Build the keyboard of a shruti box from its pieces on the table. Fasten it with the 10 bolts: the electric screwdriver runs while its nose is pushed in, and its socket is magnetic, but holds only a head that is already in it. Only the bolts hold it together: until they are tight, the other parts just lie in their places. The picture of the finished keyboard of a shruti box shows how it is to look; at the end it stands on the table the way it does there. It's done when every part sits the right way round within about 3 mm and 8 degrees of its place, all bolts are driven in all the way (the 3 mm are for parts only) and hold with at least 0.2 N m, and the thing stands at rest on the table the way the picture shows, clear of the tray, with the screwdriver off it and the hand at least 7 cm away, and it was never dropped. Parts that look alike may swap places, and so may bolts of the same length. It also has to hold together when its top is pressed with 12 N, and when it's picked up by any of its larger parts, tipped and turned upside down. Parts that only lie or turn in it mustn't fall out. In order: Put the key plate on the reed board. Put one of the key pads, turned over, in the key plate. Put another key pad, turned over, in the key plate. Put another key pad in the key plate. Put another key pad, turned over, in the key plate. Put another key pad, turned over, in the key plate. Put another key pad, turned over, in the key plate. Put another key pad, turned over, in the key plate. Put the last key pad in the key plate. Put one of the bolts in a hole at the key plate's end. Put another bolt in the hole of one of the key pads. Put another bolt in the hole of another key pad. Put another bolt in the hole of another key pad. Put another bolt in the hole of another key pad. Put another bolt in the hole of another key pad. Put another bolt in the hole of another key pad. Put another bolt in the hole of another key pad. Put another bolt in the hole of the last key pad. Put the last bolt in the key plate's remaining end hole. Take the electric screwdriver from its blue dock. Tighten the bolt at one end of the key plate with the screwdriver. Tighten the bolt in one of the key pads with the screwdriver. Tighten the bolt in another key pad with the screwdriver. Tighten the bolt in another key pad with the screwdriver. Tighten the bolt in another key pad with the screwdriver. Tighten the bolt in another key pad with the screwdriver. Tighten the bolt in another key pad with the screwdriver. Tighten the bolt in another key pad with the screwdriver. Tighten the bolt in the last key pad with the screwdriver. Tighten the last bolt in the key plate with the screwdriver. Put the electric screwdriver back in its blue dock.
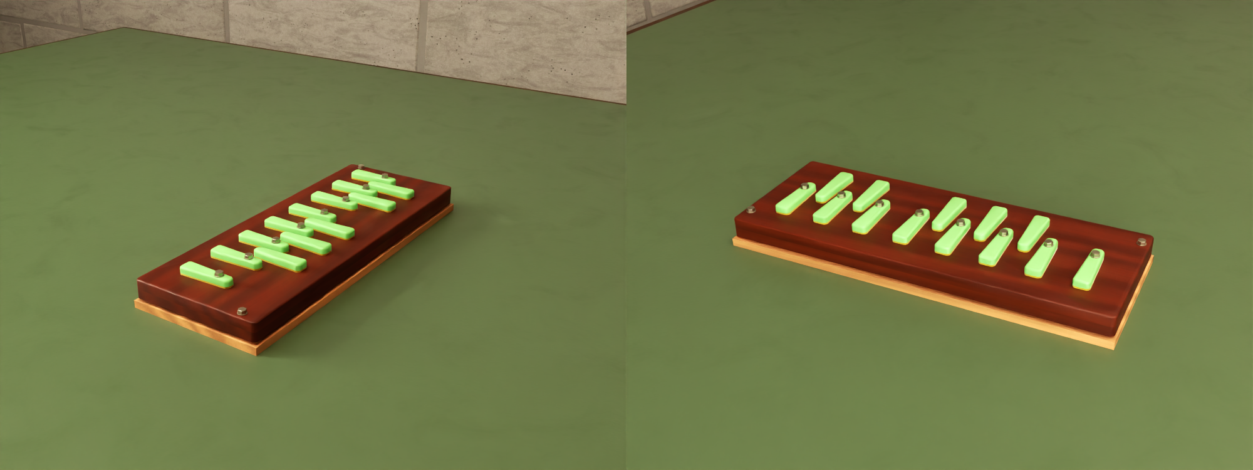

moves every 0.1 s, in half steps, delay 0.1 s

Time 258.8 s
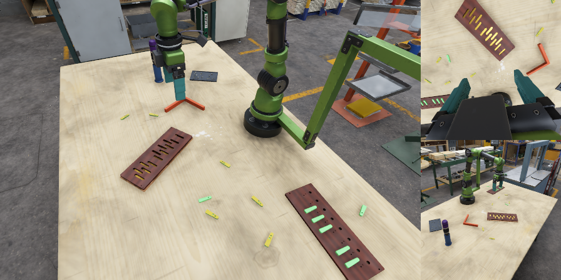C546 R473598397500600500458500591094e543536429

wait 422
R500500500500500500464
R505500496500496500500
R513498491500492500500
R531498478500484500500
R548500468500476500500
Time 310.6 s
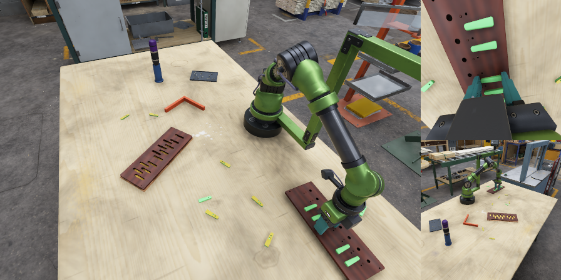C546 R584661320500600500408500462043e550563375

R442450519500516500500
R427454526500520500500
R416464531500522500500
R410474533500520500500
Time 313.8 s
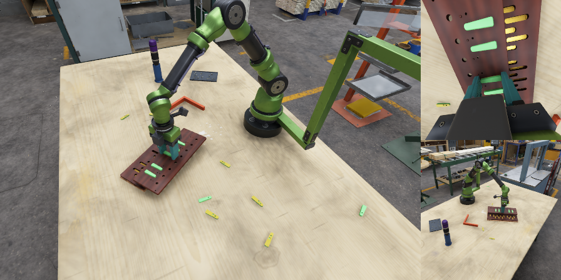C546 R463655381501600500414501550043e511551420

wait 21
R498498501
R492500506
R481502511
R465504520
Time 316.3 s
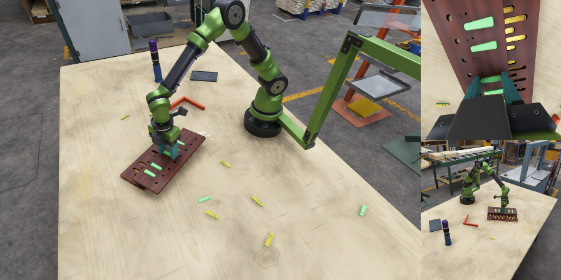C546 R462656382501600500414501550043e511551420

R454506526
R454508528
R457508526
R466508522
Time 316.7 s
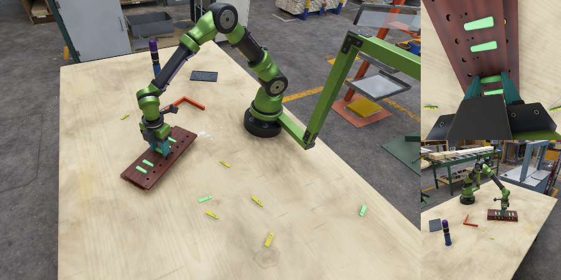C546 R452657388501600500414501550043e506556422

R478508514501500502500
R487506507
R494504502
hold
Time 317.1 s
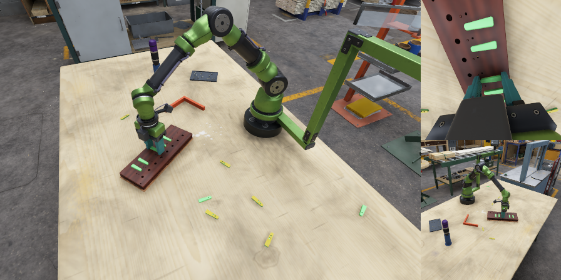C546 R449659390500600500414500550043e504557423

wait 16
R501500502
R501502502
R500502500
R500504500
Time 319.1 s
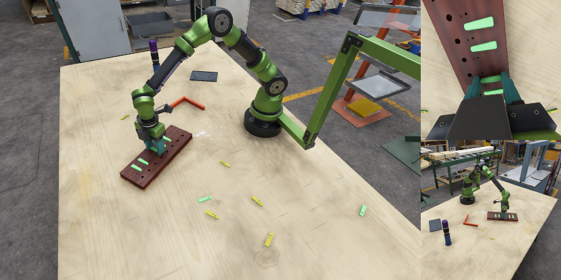C546 R449659390500600500414500550043e504557423

R500504500
R500504500
R500504500
hold
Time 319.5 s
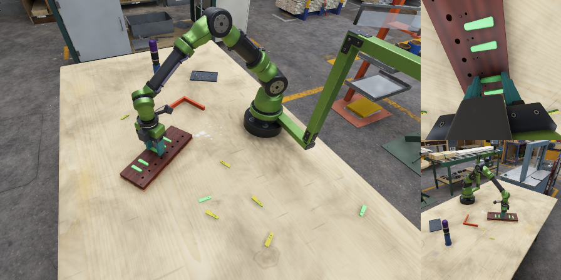C546 R449660390500600500414500550043e503558423

hold
hold
hold
Re503500490
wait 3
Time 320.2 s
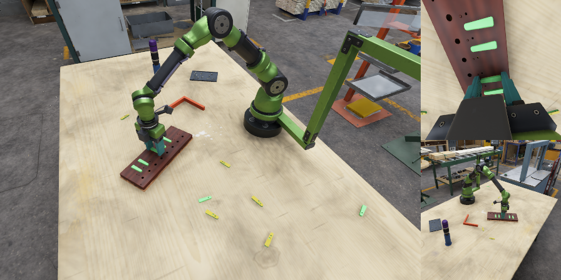C546 R449660390500600500414500550043e504558421

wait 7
R500502500500500500515
R500502500500500500511
hold
hold
hold
hold
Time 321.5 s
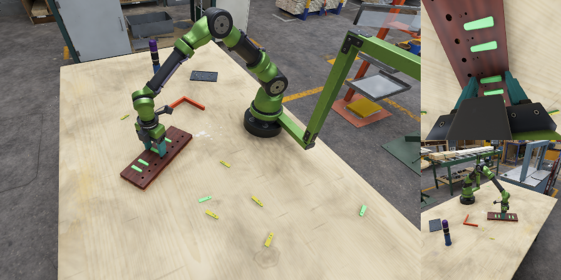C546 R449661390500600500414500550057e503558421

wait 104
R500498500
R500496500500500500474
R498490501500506500500
R500482503498512501500
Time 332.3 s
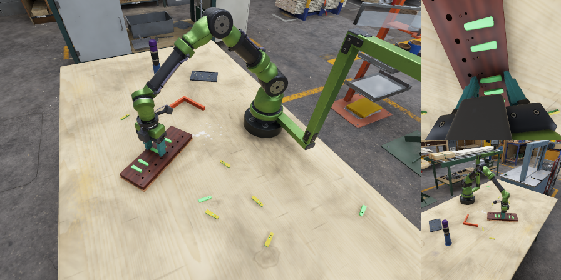C546 R449660390500600500414500550054e504558422

R497474507498524501500
R495470514497540502500
R495470516495554504500
R494474522496562505500
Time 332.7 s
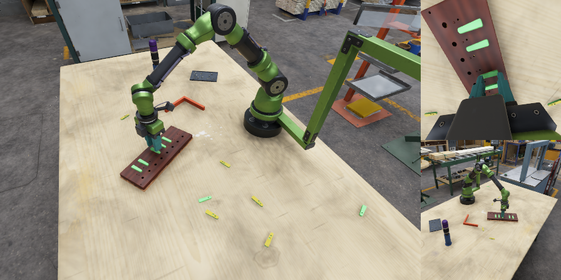C546 R448655391499600499424500565028e506555422

R493478525496566505500
R492484526497568507500
R490486527497568507500
R491490529497566507500
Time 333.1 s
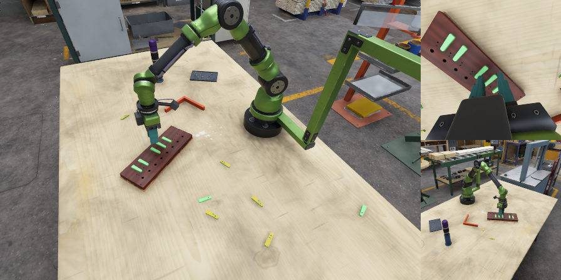C546 R447650396494600498463500593028e511551422

R491490531499566508500
R491492531500566507500
R489494533502568506500
R489496535502568506500
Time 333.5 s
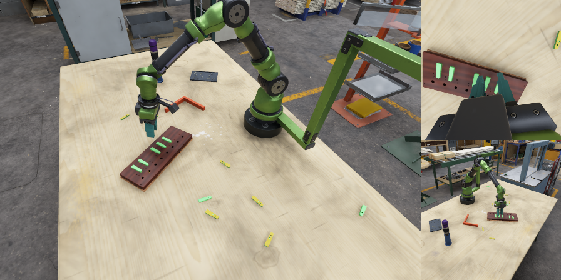C546 R445648404488599502517500599028e515549420

R489496535503568508500
R490496534505568506500
R490498534505568506500
R490498537505568506500
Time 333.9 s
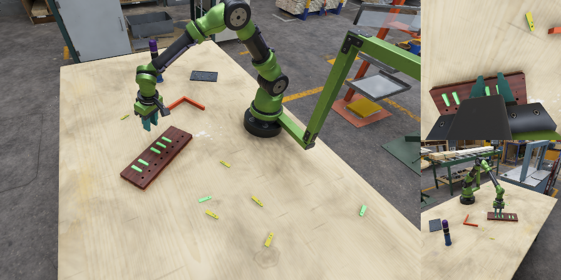C546 R443647410486599510557500582028e515549417

R490500537506568505500
R491500536507568503500
R490502534507570503500
R490502537507570503500
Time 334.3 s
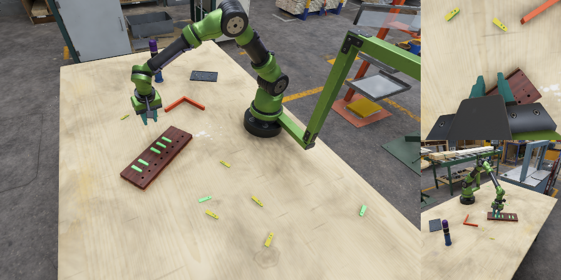C546 R440647418491598520590500544028e513552413

R490504537507568503500
R493504537508566501500
R491504536507568500500
R491506536506568498500
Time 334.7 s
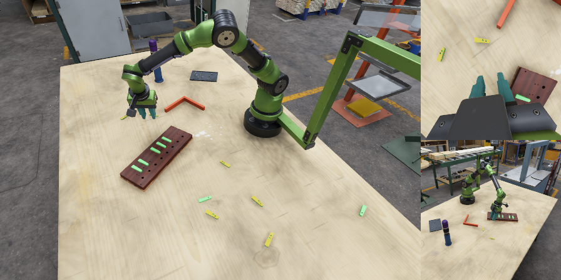C546 R438648426502596527600500494028e508558409

R491506536508568497500
R493508535508568497500
R493508535506568495500
R492510533505566496500
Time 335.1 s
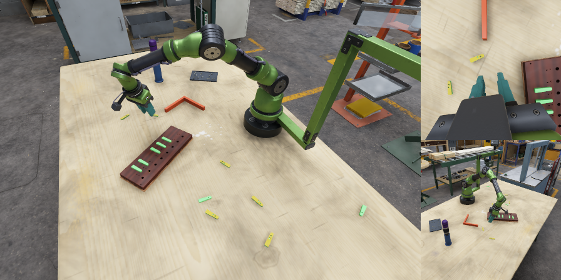C546 R437650434520594527581500441028e497570410

R492510533505566496500
R493512532504566495500
R495512531503566493500
R496514528503566493500
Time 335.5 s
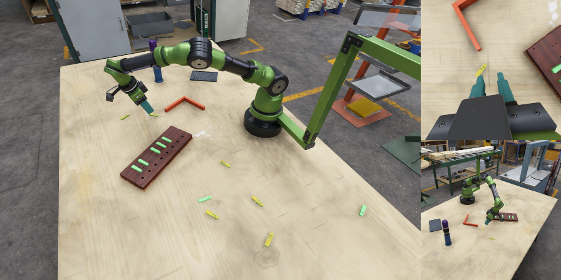C546 R435651440533593518548500413028e490578415

R494516526503566493500
R493520525500566493500
R495520521498560494500
R496520518499552496500
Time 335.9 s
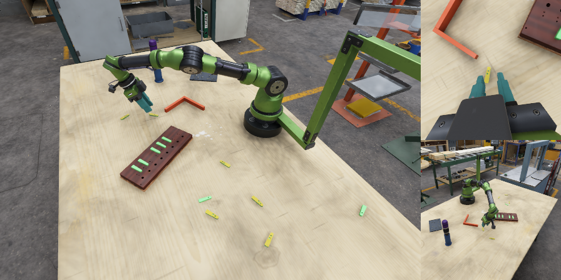C546 R434655446542591500501499400028e484589426

R497518512500538497500
R499516508500522497500
R500508503499510498500
R501504502500504500500
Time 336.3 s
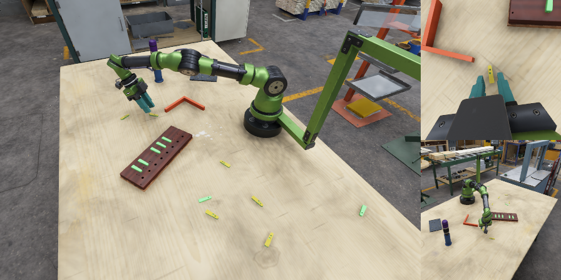C546 R433659449543589487471500404028e481595433

R500502500
hold
hold
hold
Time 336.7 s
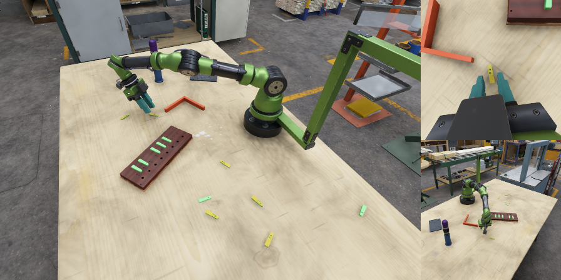C546 R433659449543589486471500404028e481594433

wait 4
R500502500
R500506500
R500512500
R500518500
R500520500
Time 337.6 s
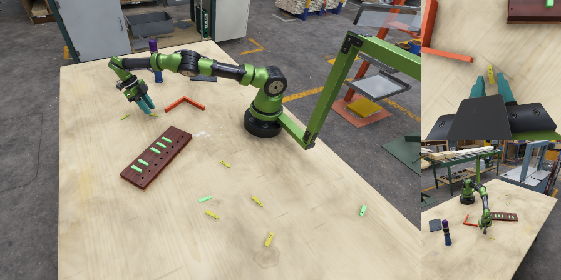C546 R433661449543589486471500404028e481596433

R500518500
R500512500
R500508500500500500482
hold
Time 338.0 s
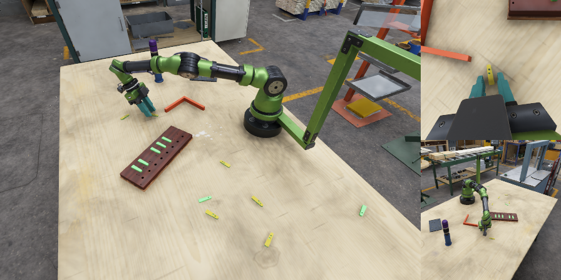C546 R433664449543589486471500404028e481597433

hold
hold
hold
hold
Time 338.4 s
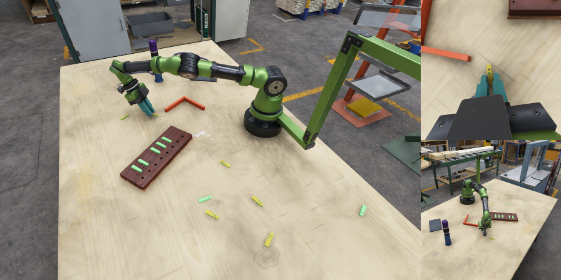C546 R433664449543589486471500404012e481597433

R500500500500500500497
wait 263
R500498500
R500494500500498503500
R498484497501492509500
R498476494503484518500
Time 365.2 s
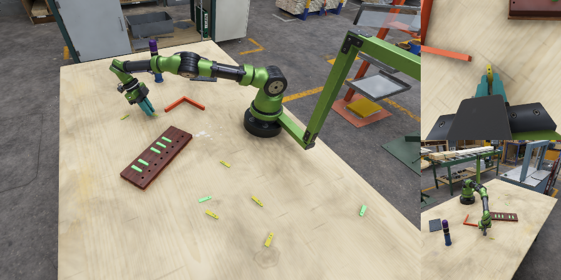C546 R433663449541590488473499404011e482594431

R495468489506474528500
R492468486504468536500
R492472481504462544500e555406446
R490478480502458548500
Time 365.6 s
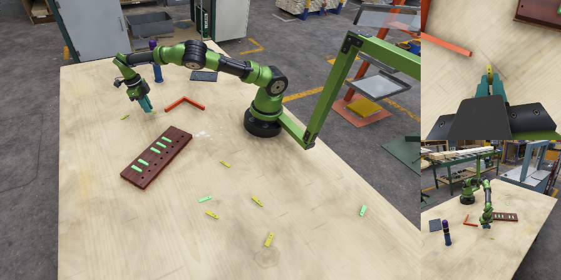C546 R432657446523597496491498400011e487582422

R488484477498456548500
R488490477494456549500
R488494477491456549500
R488496477488456548500
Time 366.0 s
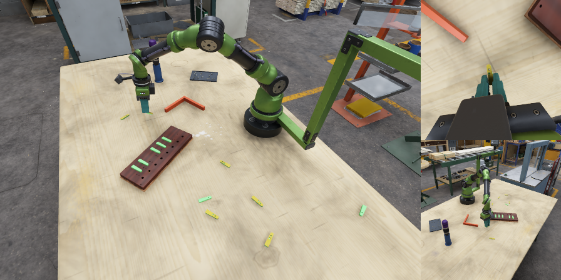C546 R430654441488599495524498403011e499564416

R489498478481456546500
R490502480477458544500
R490504480476458542500
R490506480475458540500
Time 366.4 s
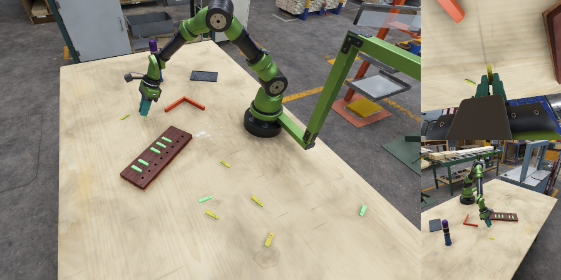C546 R427655436459586470557498418011e506554433

R493506483474462536500
R493508487476468528500
R496508491481476518500
R496504495489486513500
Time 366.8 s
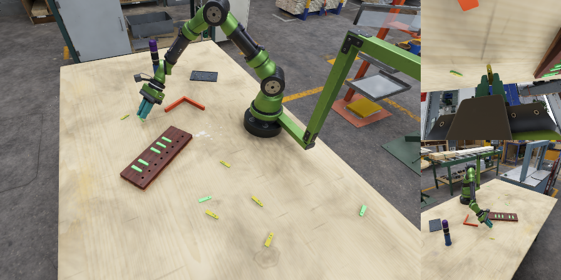C546 R426656433452571448573499432011e504557446

R499502498495494506500
hold
hold
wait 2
R500502500
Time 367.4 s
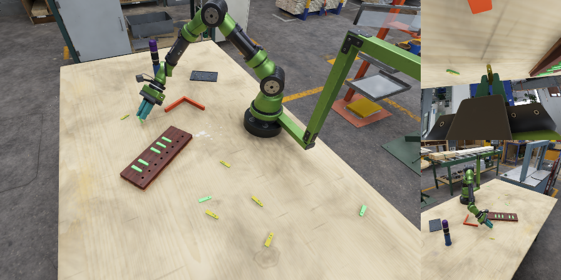C546 R426656432452567443576500435011e502559449

R500504500
R500508500
R501510502
R504510505
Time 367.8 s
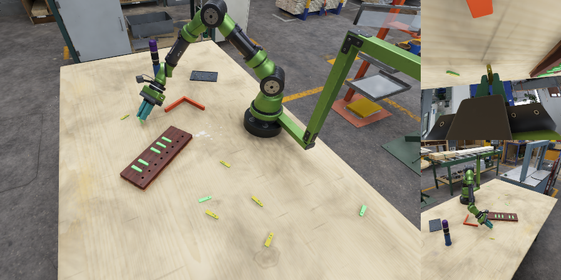C546 R426658433452567443576500435011e502560450

R507506507503500498500
R513504511509500491500
R516504515520500483500
R516504518527498476500
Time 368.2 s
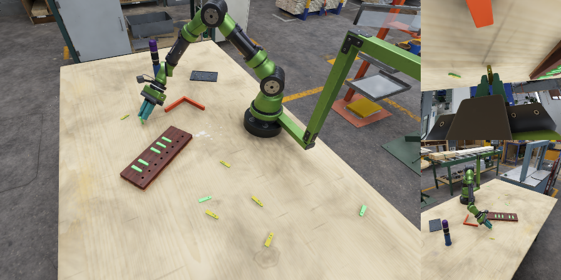C546 R427658434454571446576500435012e502559449

R517506520532500472507
R517508520533500474500
R516508518533500474500
R515510517533500471500
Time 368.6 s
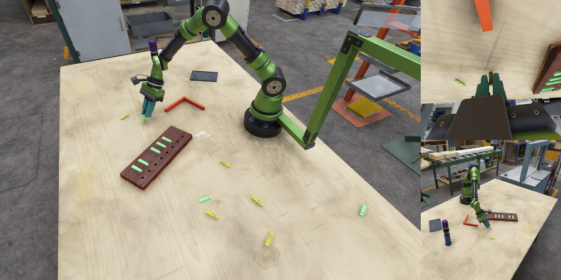C546 R431659439471589466577500436012e503557437

R515514517533500471500
R513518515533500474500
R512522513531500475500
R510522510528500477500
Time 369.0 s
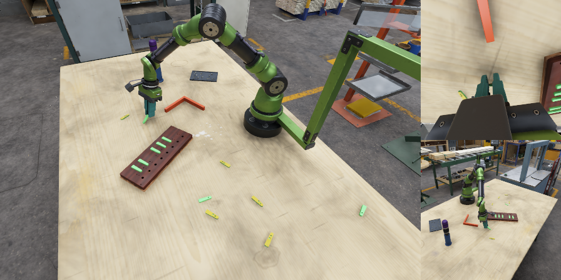C546 R434662442490599488577500436012e500561426

R506522508523500481500
R504518505517500485500
R501512502
R501508502502500499514
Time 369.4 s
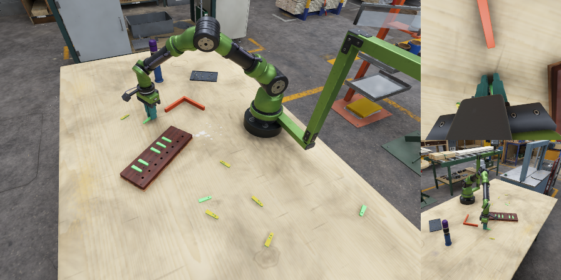C546 R435665444500600500576500436012e496566420

R502504499500500500509
hold
hold
hold
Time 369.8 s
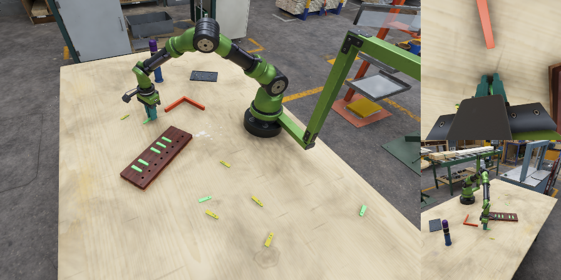C546 R435666443500600500576500436021e496566420

hold
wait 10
R497500500
R495502496500502500500
R494502492
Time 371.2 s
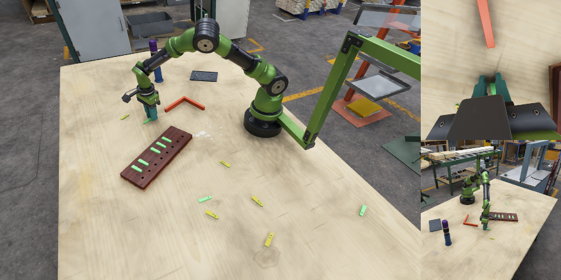C546 R435666443500600500576500435021e496566420

R493500490501502502500
R494500495501502502488
R496500498
hold
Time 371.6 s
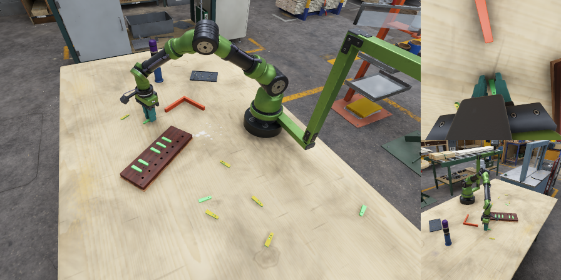C546 R434666442500600500575500434018e496567419

hold
hold
R500500500500500500497
hold
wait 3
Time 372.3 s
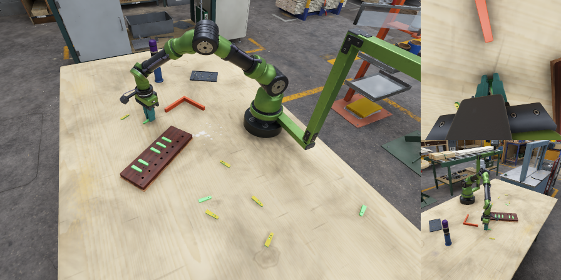C546 R434666442500600500575500434011e496567419

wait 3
R500498500
R500496500
R505486496500504500500
R510472493500512500500
R521458485500524500500
R533450474500538500500
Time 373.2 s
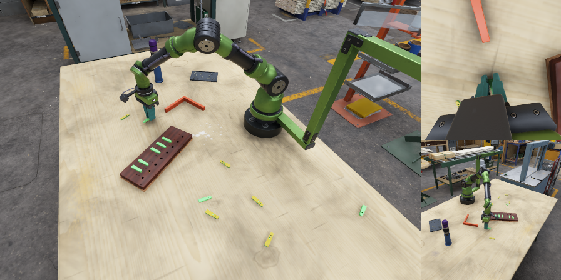C546 R435662441499600500571501430011e499563417

R547452459500552500500
R558458448500560500500
R567470442499564498500
R570482440499566498500
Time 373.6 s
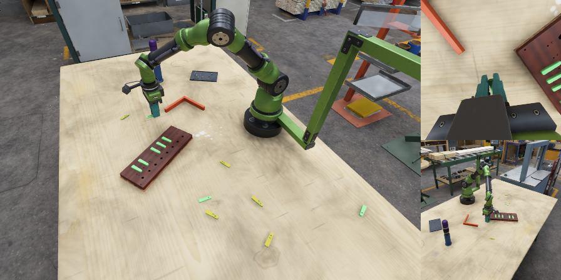C546 R444653433499600500545501411011e508557411

R571494438500564500500
R571502441502564499500e562486450
R571510444500564497500
R567518446499564498500e555508443
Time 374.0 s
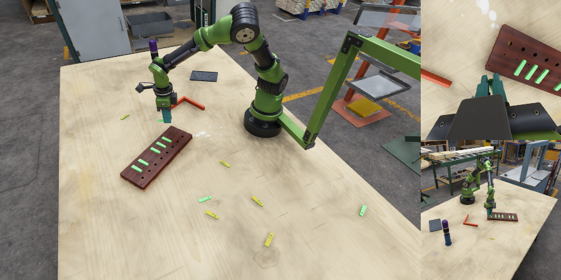C546 R459651420499600501499501400011e522552401

R559522455500558500500e550524432
R546524464500548500500e540538426
R530520476499534498500e527538441
R517516485499520498500
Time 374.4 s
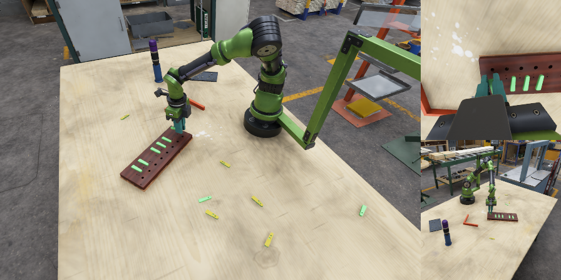C546 R471655411500600500458500409011e533556388

R508508494500508500500e506516481
R503504498502502499500
hold
hold
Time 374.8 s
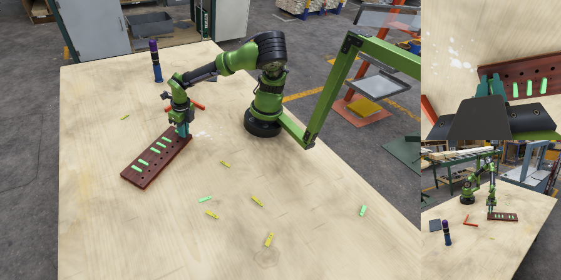C546 R474657409501600501449501414011e535560382

hold
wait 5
R500502500500502500500
R500506500
R500510500500502500500
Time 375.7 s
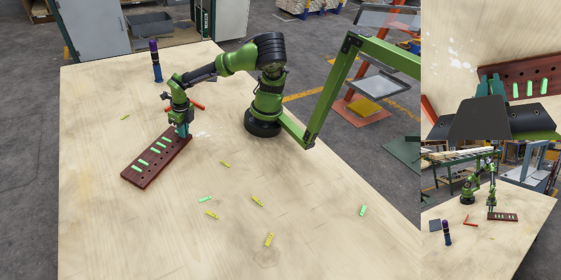C546 R474658409501600501449501414011e535561382

R499510498500502500500
R499510498
R498508501
R500506500
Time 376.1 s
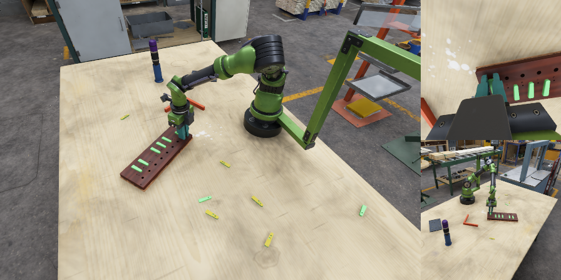C546 R474660409501600501448501415011e534562381

R500504500
hold
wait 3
Re501508492
hold
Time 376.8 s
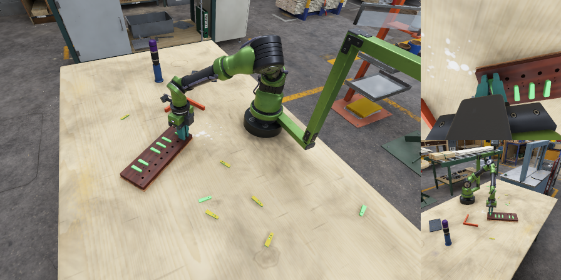C546 R474660409501600500448501415011e534562381

hold
hold
hold
hold
R500502500500500500509
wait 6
